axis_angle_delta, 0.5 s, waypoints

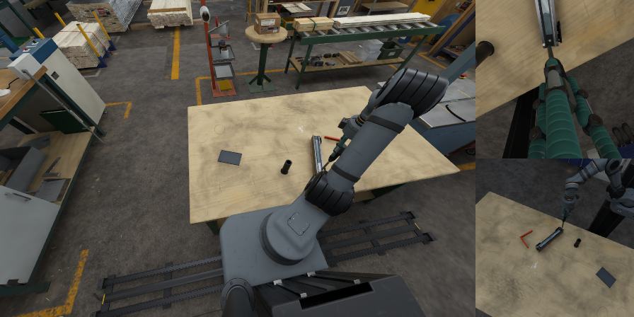R 380 -416 251, 1 0 -100, 24 -97 0, 31. Base. Camera 10 156 885, 55 -10 -83, -18 -98 0

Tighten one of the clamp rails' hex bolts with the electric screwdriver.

position: -0.5 -1.8 -1.2; rotation: -0.98 -0.17 0.09 0.9; gripper: 0.0
base: 0.0 0.0 0.0
